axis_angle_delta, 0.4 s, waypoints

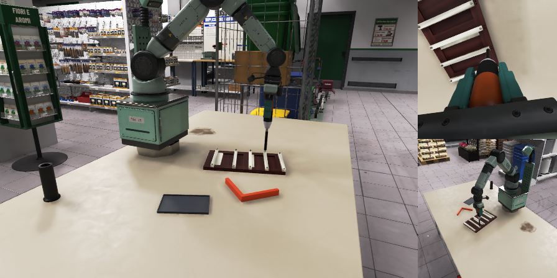R 469 116 193, -6 -1 -100, -12 99 0, 36. Camera 700 -980 450, -39 86 -32, 91 41 0

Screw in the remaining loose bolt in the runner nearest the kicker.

position: 0.0 0.0 -0.4; gripper: 0.1
